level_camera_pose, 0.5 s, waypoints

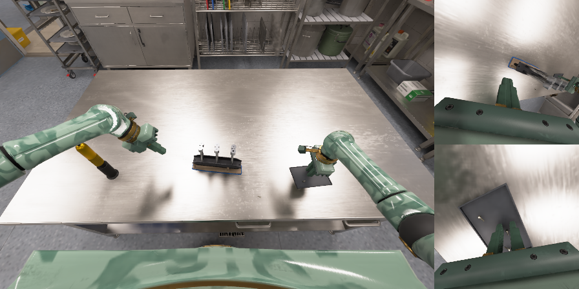R 391 656 321, 0 100 1, 9 -1 100, 15. L -202 528 343, 50 86 5, 86 -50 9, 0. Base. Head 0 55. Camera 1431, 0 82 57, 100 0 0
R598664330500600501509499600015 L449632336550586505586450509000 B500500500 E500500

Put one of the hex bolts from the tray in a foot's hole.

R598664330500600500509499600000
